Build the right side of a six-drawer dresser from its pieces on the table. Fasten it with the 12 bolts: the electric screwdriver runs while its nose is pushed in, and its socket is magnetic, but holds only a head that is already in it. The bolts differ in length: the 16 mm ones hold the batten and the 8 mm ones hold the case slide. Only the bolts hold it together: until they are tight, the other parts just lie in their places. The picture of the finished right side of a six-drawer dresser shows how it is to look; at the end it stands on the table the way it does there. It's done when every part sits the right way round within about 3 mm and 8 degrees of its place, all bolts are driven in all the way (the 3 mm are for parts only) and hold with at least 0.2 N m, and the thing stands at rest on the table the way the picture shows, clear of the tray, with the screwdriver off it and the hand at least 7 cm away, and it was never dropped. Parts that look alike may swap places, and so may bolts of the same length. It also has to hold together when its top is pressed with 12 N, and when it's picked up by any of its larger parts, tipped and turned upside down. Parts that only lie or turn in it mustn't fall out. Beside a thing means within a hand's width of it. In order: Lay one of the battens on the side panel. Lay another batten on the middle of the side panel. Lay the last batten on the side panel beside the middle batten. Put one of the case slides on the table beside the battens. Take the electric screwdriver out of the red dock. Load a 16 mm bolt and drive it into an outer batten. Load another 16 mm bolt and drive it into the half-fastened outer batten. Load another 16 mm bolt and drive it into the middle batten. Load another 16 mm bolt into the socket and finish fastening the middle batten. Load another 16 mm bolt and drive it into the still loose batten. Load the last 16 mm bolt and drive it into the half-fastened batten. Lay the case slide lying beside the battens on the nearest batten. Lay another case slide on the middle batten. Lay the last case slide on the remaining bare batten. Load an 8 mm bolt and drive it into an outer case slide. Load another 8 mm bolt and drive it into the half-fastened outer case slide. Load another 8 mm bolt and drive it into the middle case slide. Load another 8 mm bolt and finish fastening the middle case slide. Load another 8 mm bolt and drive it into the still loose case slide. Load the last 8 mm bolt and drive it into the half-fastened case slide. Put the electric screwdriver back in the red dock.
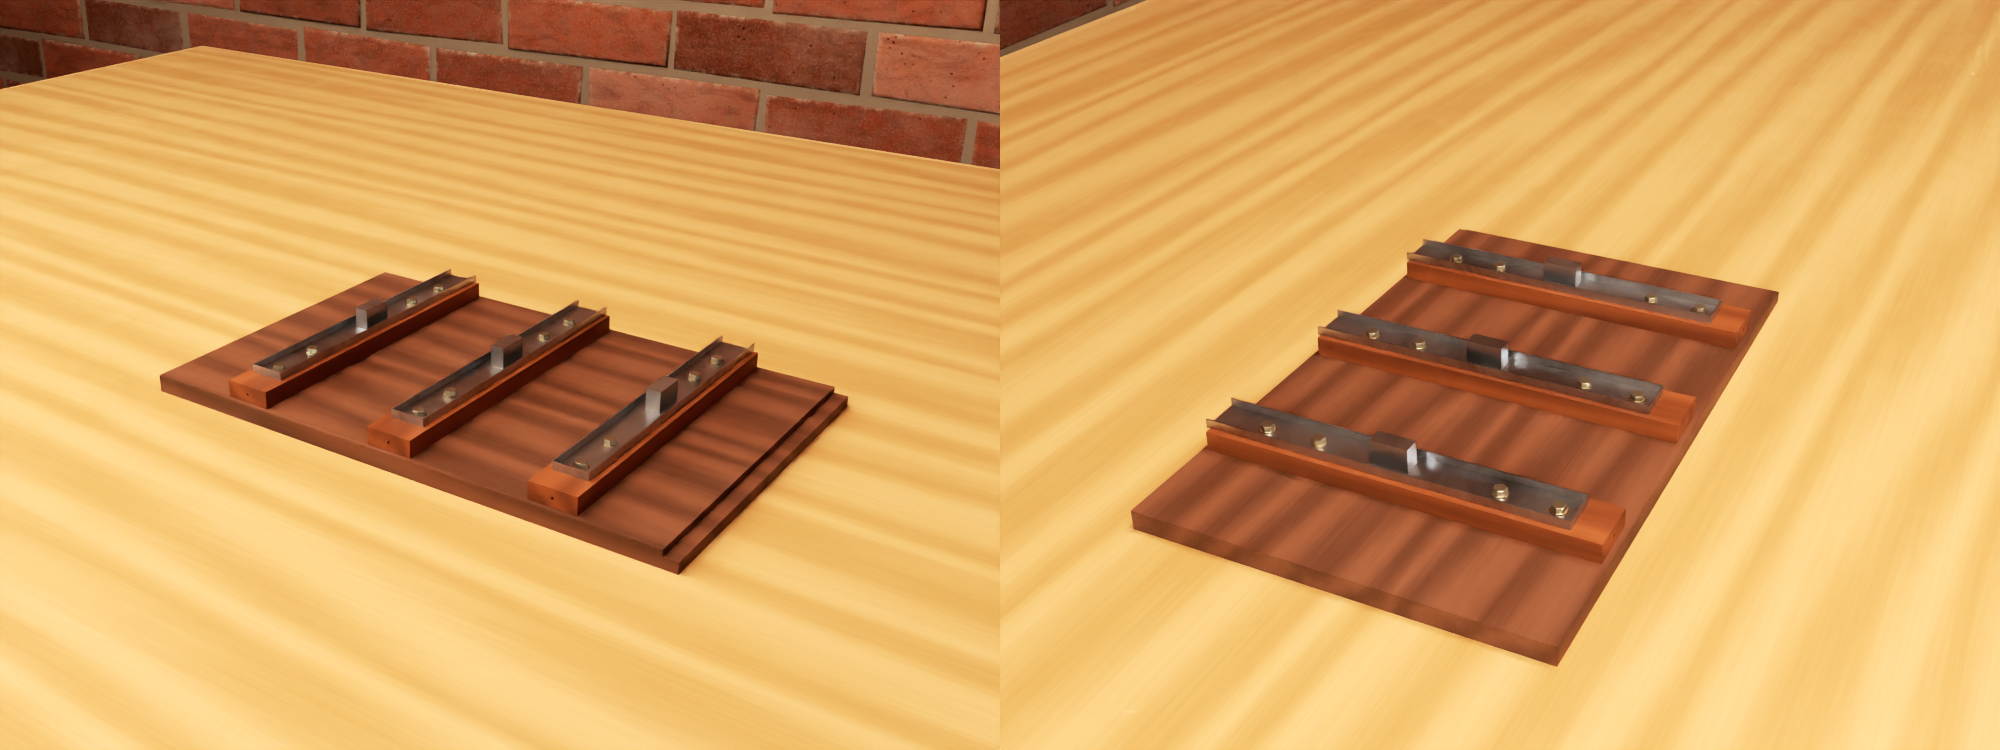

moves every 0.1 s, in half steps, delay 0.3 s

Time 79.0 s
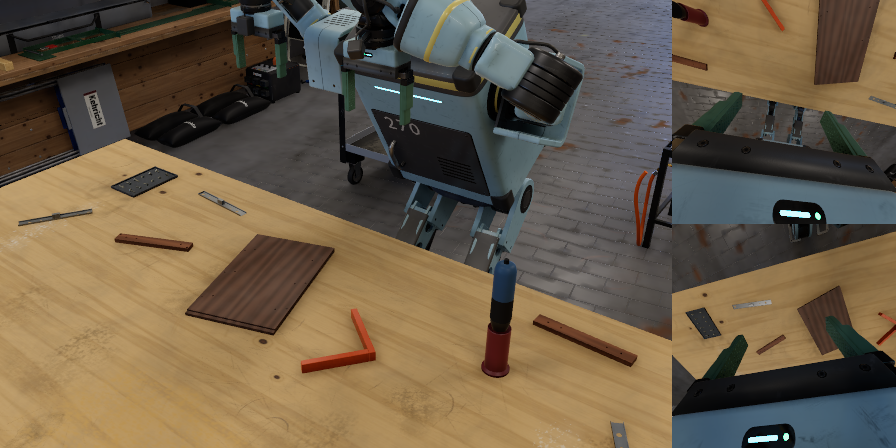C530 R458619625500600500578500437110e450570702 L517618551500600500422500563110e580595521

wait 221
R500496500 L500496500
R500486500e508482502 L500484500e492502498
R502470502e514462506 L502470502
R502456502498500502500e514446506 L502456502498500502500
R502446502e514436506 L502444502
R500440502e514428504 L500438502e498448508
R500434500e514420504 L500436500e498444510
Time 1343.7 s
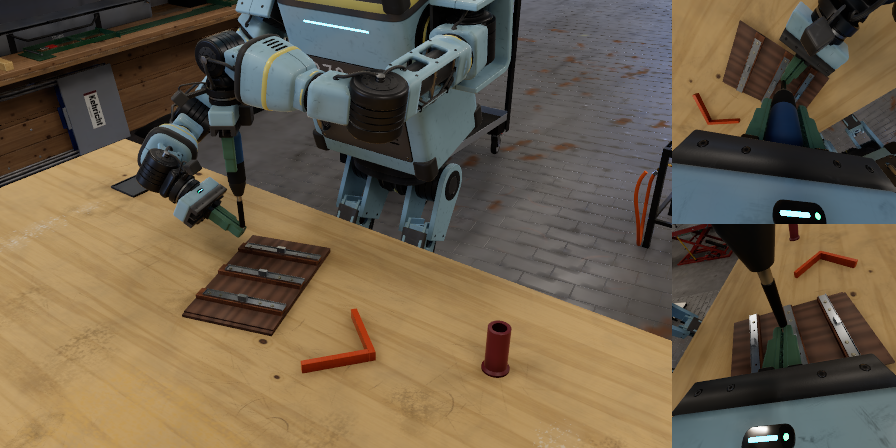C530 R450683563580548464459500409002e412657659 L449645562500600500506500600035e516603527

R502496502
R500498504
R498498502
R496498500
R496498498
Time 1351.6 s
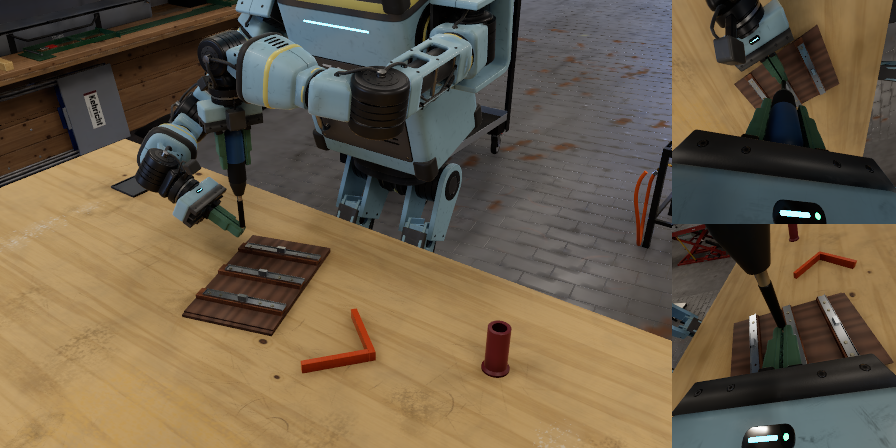C530 R449682562580548464459500409002e411657659 L450645563500600500593500536035e517602526

L502496500500562500500e502490498
L502498500500554500500
L502498500500530500500
hold
L500498500
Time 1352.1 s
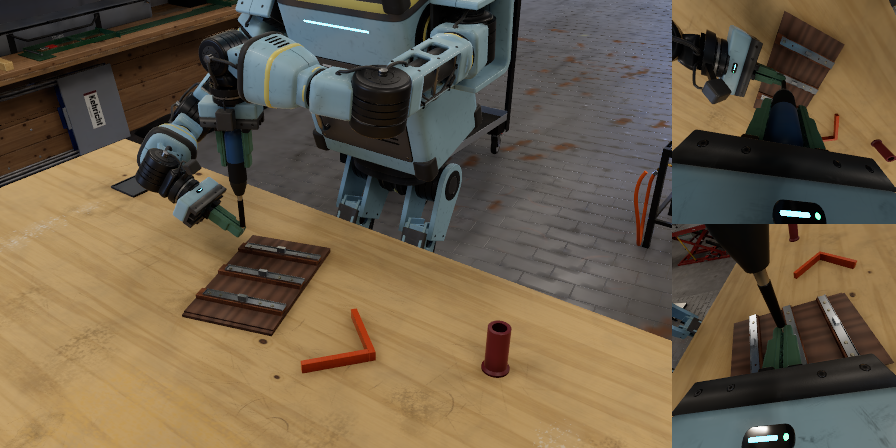C530 R449682562580548464459500409002e411657659 L450645563500600500597501477035e517601526

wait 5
R500500500
R500504500
R502510498 L500498500500492500500
R502516496 L498498500500482500500
R502518494 L498498500500466500500
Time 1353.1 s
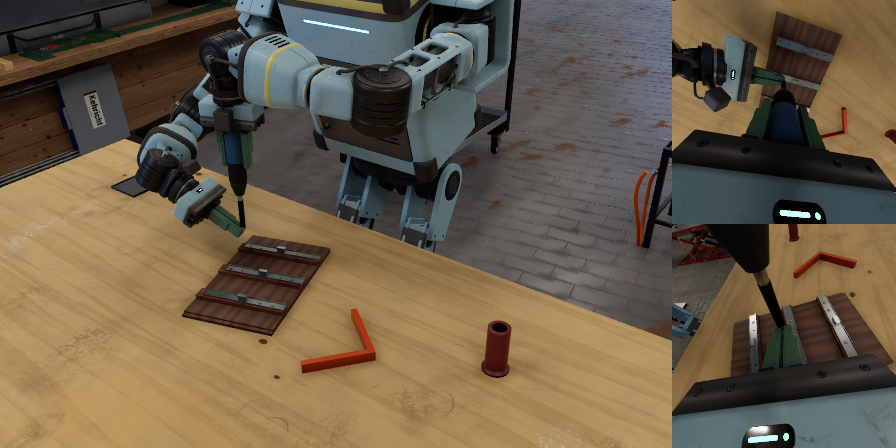C530 R449683562580548464459500409002e412657659 L450645563500600500595501470035e517601526

R502520492 L498498500500452500500
R504520492 L498498500500444500500
R504514492 L498496502500444500500
L500496502500458500500
L500498502500474500500
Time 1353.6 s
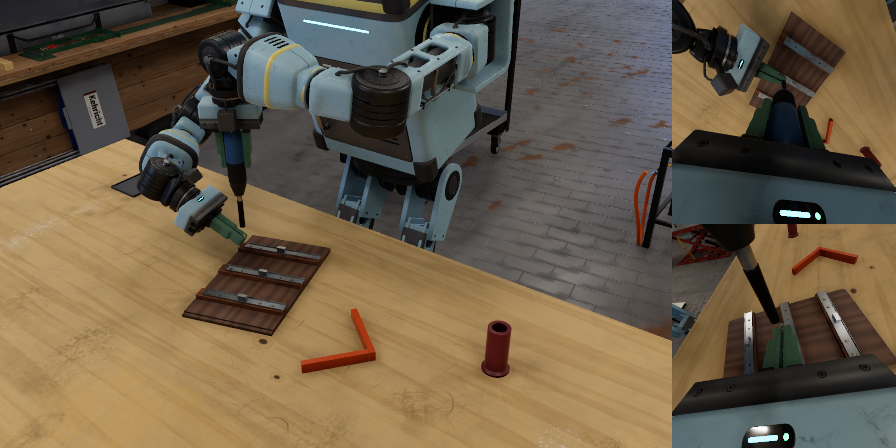C530 R450688561580548464459500409002e413658657 L450645563500600500600500505035e517602526

R500500500 L498498500500486500500
hold
hold
hold
hold
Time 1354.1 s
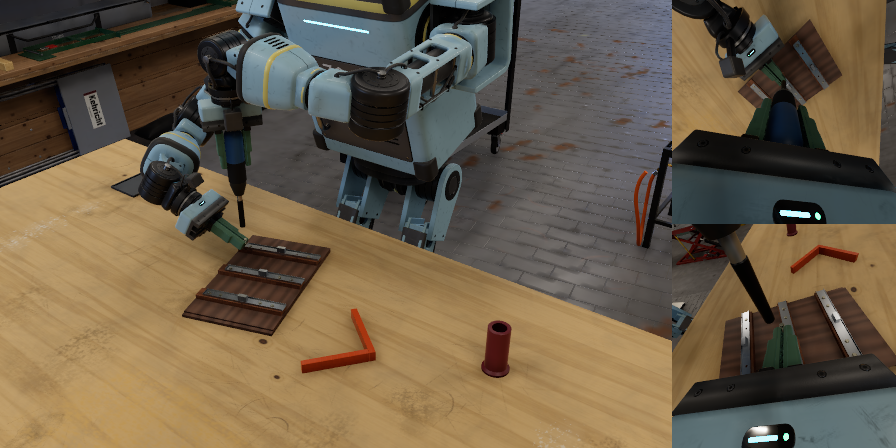C530 R450689560580548464459500409002e414658657 L450645563500600500596500528035e517602526

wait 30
R498496504
R498492508500500502500
R496486510
R496482510
R496482508500498500500
R498486506
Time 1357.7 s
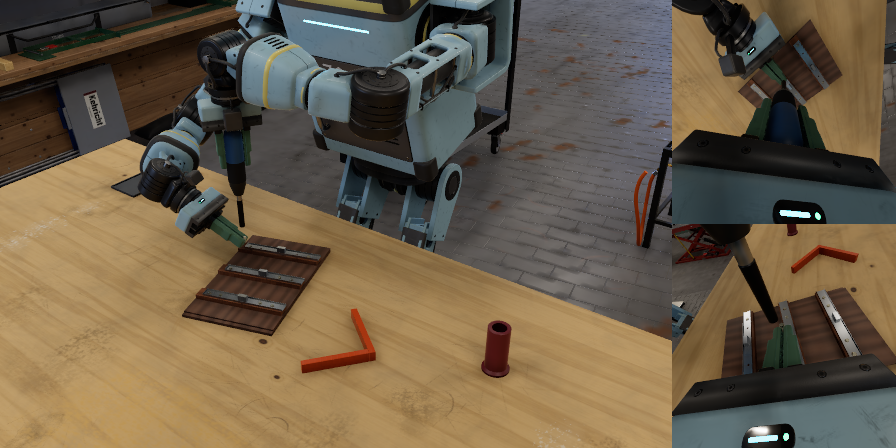C530 R450687561579549464459500409002e413658657 L450645563500600500596500527035e517602526

R498488504
R500492502
R500494500
R500496498
R500496498
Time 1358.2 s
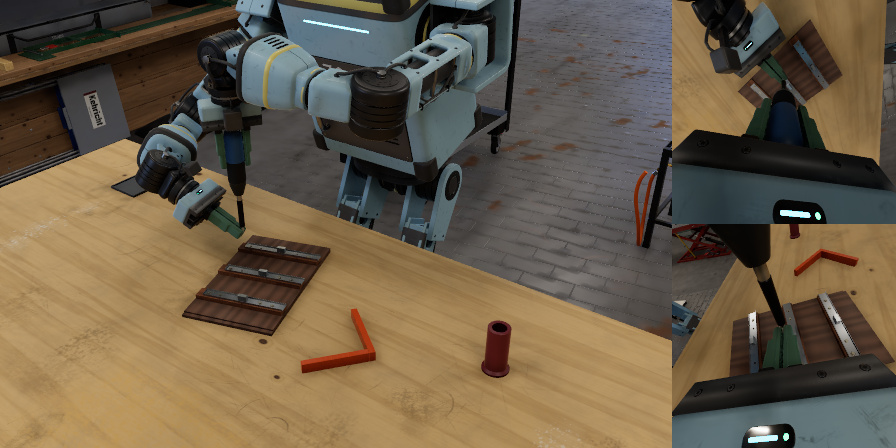C530 R449683563580549465460500409002e411657659 L450645563500600500596500527035e517602526

R500498498
hold
R502500498
R504500500
R504500502
R500500504
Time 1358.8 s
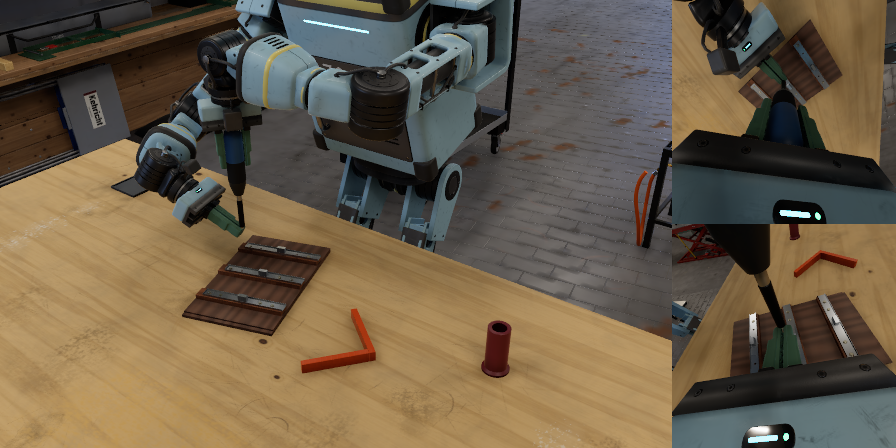C530 R449682562580549465460500409002e411657659 L450645563500600500596500527035e517602526

R496500506
R496500504
R496500500
R498500496
R500500496
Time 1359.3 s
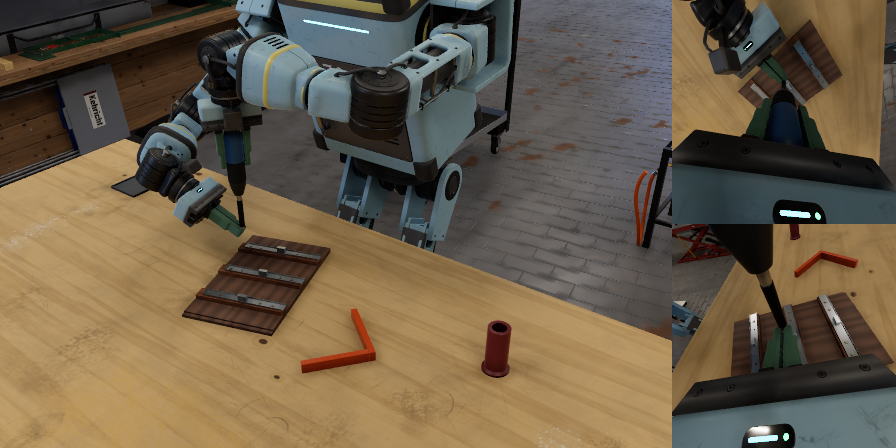C530 R449683563580549465460500409002e411657660 L450645563500600500596500527035e517602526

L500498500500482500500e500494500
R502500500 L500498500500456500500
R502500502 L498498500500442500500
L498500500500438500500
L498498500500436500500
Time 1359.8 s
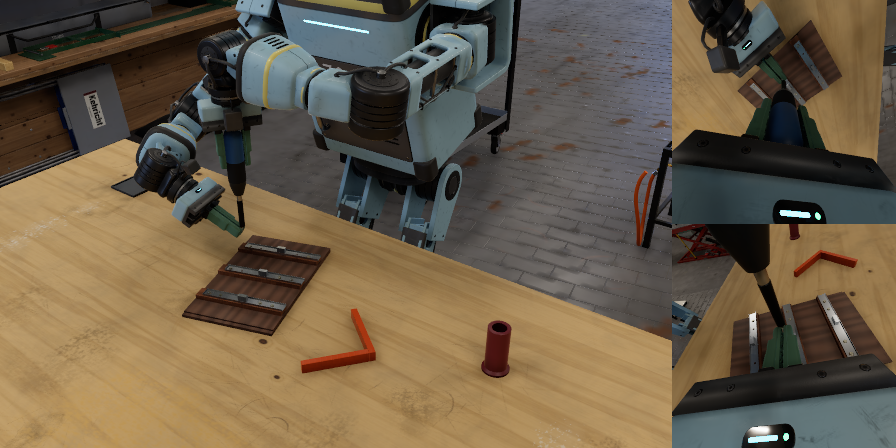C530 R449683563580549465460500409002e411657659 L450645563500600500593500537035e517602526

L500498498500436500500e500498500
L500498498500436500500
L500496500500436500500
L500498500500436498500
L500498498500436500500
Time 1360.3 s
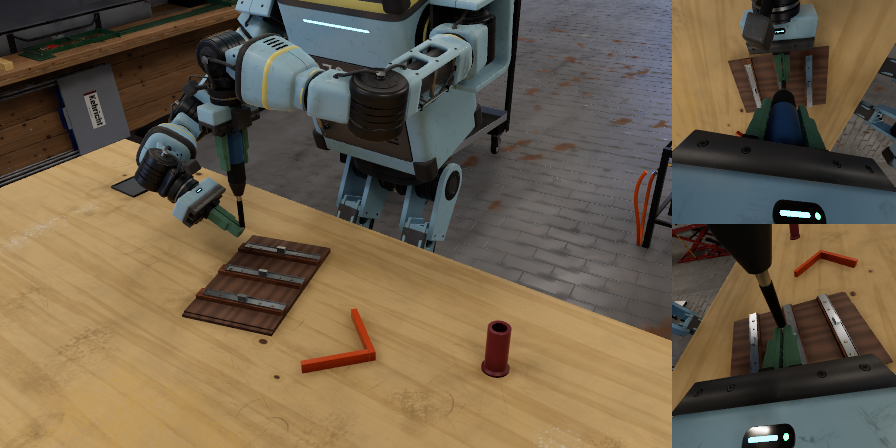C530 R449683563580549465460500409002e411657659 L449645563500600500556500583035e517602526

L500498498500454500500
L500498500500480500500
hold
L500498500500500500500
hold
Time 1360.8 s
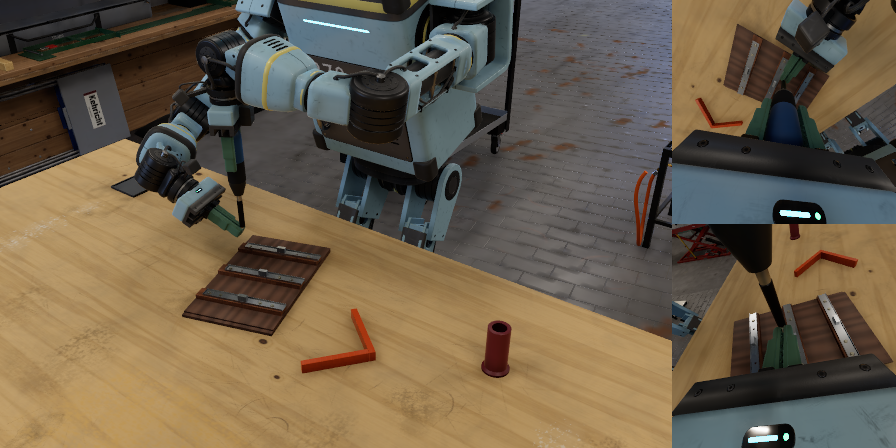C530 R449683563580549465460500409002e411657659 L449645562500600500508500600035e516604527

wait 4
R502498500
R504496500
R504496500
R504498502
R502498504
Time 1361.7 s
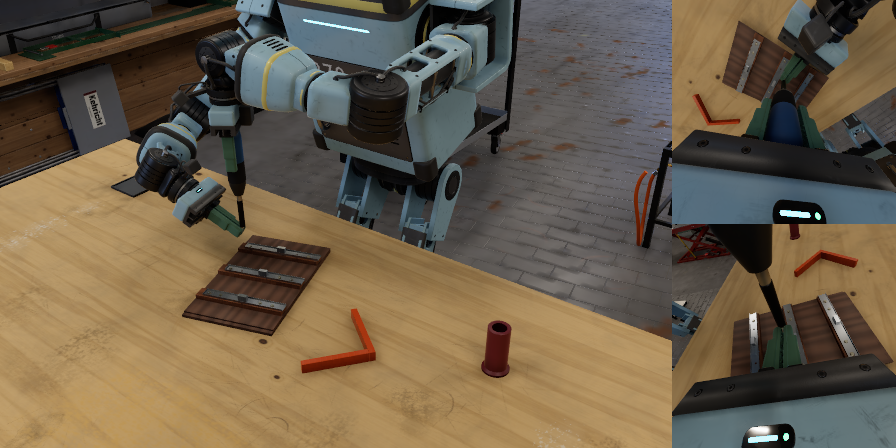C530 R449682563580549465460500409002e411657659 L449645562500600500507500600035e516604527

R498496504
R496496500
R494498498
R496498496
R500498494
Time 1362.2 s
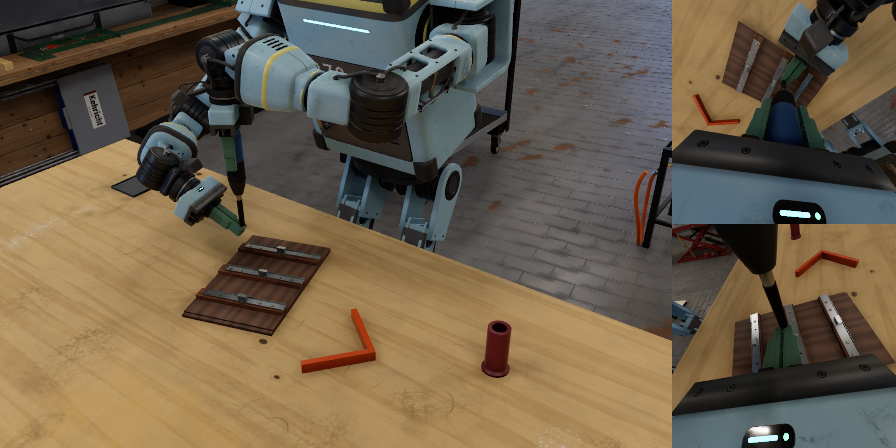C530 R450682563579549465460500409002e411657660 L449645562500600500507500600035e516604527

hold
R502498498
R504498502
L500498502502508500500
R500498502 L500498502500532500500e502494498
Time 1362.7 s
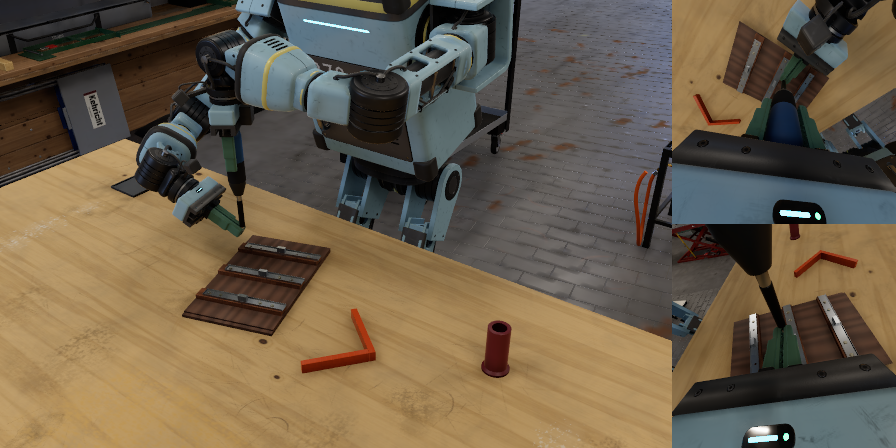C530 R449682562580549465460500408002e411656659 L449645562500600500507500600035e516603527

R498498502 L500498502500554502500
L500500502500562502500
L500500502500564500500
L500500502500564500500
L502498500500564500500e502492496
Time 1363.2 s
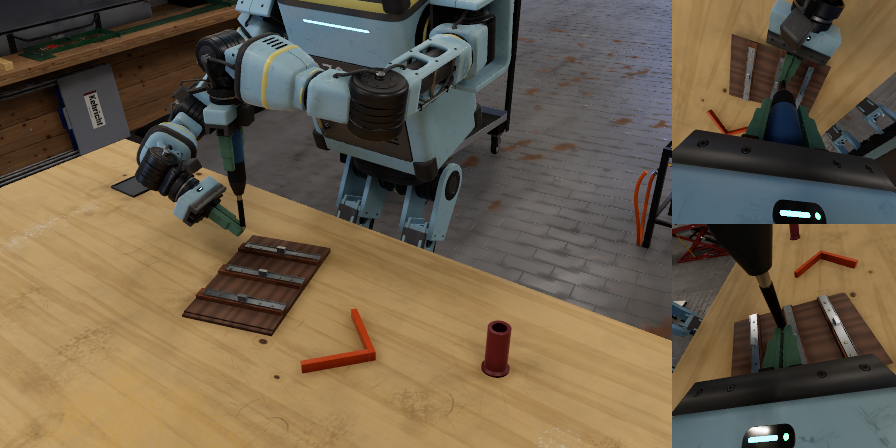C530 R449682563579549465460500409002e411657659 L449645563500600500541500591035e516603527

R500500500 L502498500500564500500
L502498500500564502500
L502496500500564500500
L500498502500556500500
L500498502498532500500
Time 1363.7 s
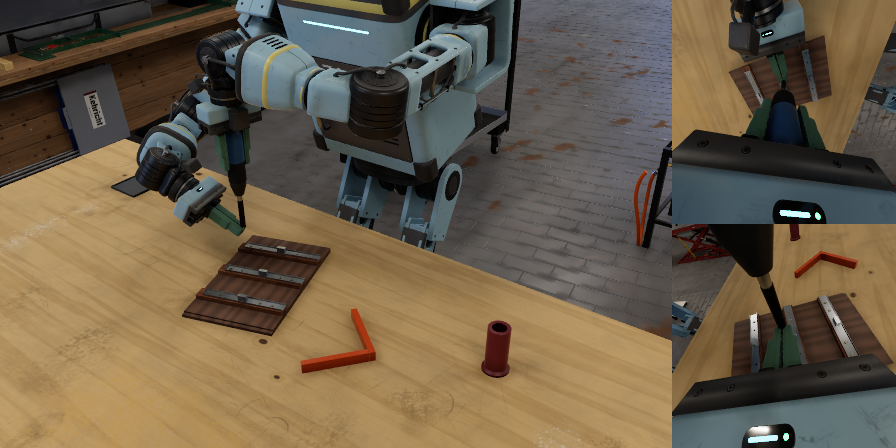C530 R449682563580549465460500409001e411657659 L450645563500600500582500557035e516602526

hold
hold
hold
hold
hold
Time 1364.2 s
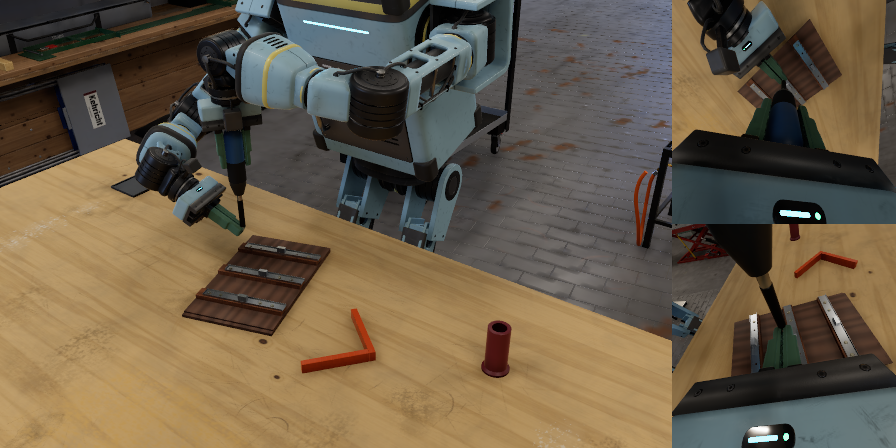C530 R449682563580549465460500409001e411657659 L450645563500600500596500528035e516602526

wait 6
R500498500
R500496500
L500498500500484500500
R500498500500500500514 L500500500500466500500
R500500500500500500507 L500500500500472500500
hold
